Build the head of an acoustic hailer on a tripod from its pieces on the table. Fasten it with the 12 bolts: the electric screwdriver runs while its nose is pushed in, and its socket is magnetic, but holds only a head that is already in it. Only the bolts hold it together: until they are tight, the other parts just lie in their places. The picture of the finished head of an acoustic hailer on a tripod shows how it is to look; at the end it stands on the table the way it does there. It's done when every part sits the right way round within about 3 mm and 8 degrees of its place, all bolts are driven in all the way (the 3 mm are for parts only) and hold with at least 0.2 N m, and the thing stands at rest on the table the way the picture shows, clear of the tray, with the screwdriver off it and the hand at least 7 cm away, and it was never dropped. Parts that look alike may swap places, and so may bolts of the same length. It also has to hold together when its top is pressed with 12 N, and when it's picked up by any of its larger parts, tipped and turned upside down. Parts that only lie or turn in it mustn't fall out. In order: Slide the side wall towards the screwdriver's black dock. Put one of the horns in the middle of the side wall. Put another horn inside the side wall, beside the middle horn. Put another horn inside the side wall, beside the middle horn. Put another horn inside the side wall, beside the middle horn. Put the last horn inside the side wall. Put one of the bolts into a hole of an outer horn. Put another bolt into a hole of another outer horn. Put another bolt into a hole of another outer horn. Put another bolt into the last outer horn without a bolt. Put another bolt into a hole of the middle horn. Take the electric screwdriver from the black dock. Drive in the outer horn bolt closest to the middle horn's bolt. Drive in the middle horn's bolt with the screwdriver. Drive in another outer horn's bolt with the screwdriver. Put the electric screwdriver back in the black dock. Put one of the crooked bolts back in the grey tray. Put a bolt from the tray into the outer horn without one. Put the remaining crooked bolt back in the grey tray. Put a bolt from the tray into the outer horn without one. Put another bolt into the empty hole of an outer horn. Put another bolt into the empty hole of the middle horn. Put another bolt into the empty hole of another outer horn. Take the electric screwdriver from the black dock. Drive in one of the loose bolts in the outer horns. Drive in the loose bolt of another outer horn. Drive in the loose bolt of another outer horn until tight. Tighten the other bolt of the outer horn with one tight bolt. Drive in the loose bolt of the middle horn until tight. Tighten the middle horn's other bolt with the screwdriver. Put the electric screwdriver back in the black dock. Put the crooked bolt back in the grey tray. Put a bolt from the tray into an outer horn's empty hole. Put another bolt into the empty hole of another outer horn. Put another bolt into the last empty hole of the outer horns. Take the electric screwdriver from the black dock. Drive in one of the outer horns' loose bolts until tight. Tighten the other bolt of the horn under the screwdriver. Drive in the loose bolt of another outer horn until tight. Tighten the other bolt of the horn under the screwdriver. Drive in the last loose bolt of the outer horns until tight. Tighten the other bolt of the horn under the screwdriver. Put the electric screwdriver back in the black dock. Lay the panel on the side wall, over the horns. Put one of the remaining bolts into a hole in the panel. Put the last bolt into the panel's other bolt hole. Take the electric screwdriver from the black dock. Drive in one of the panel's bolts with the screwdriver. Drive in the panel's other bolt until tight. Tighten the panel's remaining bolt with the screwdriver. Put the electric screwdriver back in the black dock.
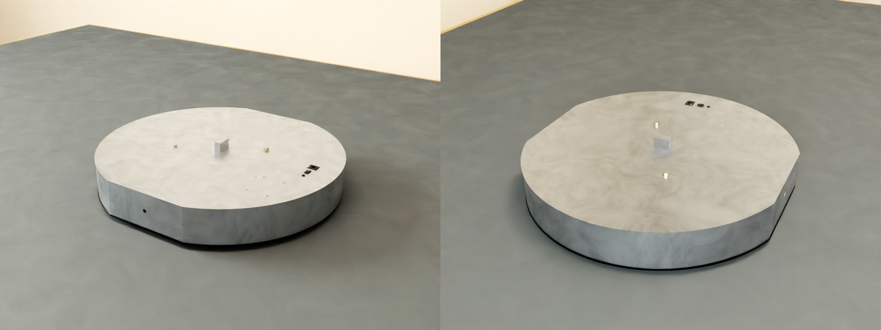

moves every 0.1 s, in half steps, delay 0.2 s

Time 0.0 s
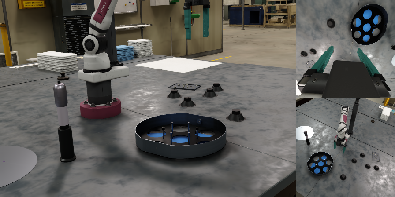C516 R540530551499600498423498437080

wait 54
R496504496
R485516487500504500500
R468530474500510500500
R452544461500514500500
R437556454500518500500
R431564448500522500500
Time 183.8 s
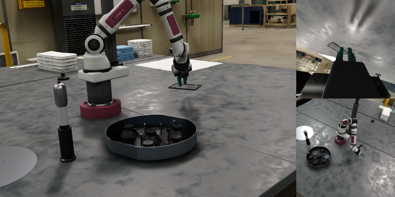C516 R536591643505571570403521486014

R519500611527508516500
R519502611525508515500
R521504611525508515500
R521506611523508515500
R522512605523506515500
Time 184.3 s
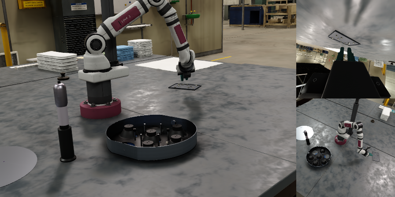C516 R542591671501555584400509495011

R520520595521506513500
R515530577519506511500
R509538554515504509500
R504540530508504506500
R501536512504502504500
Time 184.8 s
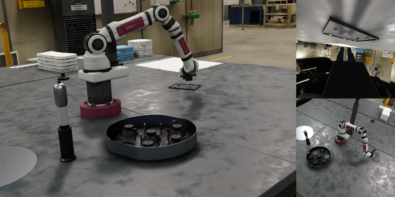C516 R546597693498540591400498499011

R500524504
R500512500
hold
hold
hold
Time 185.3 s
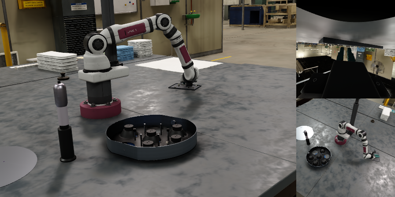C516 R546602694498539592400496500011

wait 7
R502502498
R506502496
R508504496
hold
hold
hold
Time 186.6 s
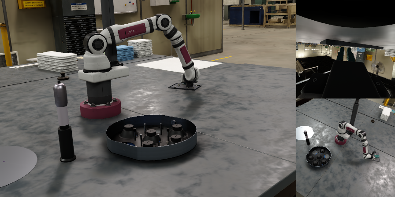C516 R547603694498539592400496500011

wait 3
R500502500
hold
hold
R500502500
hold
R500502500
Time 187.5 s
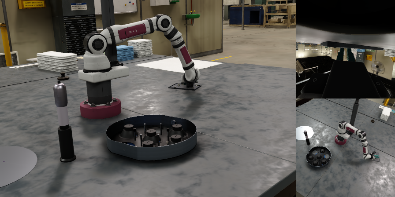C516 R547603694498539592400496500011

R500502500
hold
R500502500
hold
R500502500
R500502500
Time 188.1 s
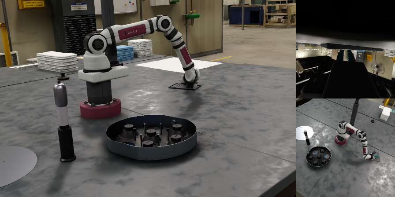C516 R547604694498539592400496500011

R500504500
hold
hold
hold
hold
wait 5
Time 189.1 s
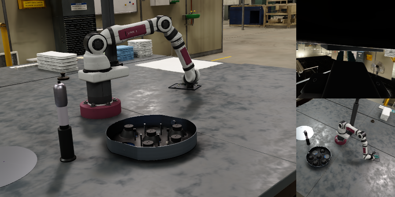C516 R547604694499538592400496500011

hold
hold
hold
R500502498500500500496
hold
R500502500498500500497
R500502500498500500500
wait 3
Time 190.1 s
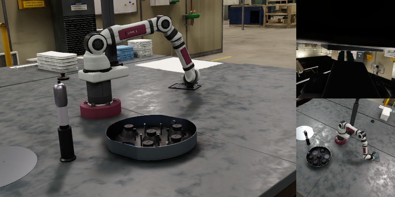C516 R547604693499538592400496500006

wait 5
R500500500
R498484498
R498462494498500498500
R498448466494500492500
R496448434489498489500
R492460406485498487500
R490478394483496485500
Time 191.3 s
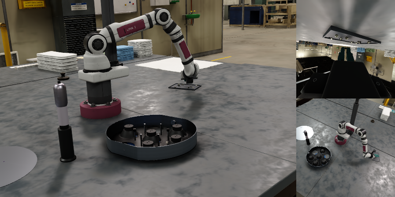C516 R547595687501542591400501500006

R485490389483496483500
R485498389481496483500
R487502389481496483500
R489500388479494483500
R489498386479494483500
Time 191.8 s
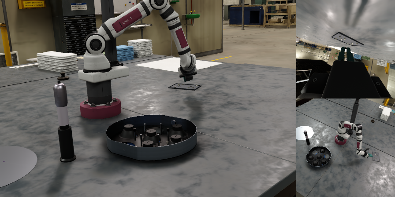C516 R543592659507555583401516497006

R487498385477494483500
R485498385477494481500
R481496383477494481500
R479496383477494483500
R479498385475494483500
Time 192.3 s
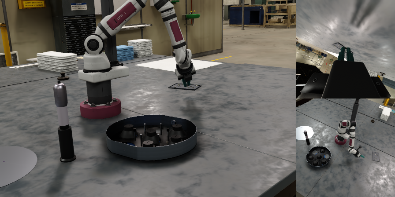C516 R539591630514568572405531489006

R481500385473494484500
R481500385473492484500
R481500385473492486500
R479500383473492486500
R475500383473492486500
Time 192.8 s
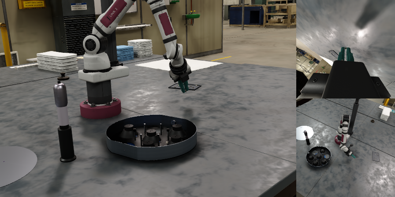C516 R533590598522580556413542475006

R471498384471492486500
R469498386469492488500
R469500386469490490500
R465500386471490492500
R463498386472490494500
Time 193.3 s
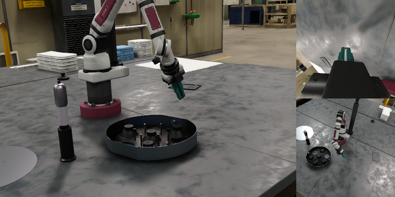C516 R526590572528587540420544460006

R461496386470490496500
R461496384470488498500
R457494386470488500500
R451496387470490500500
R449496389472490504500
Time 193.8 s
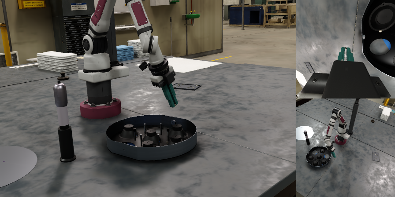C516 R516589543530593521427537443006

R447496391472488506500
R447494391474488508500
R446496393475490510500
R444498395477490513500
R442502395479490515500
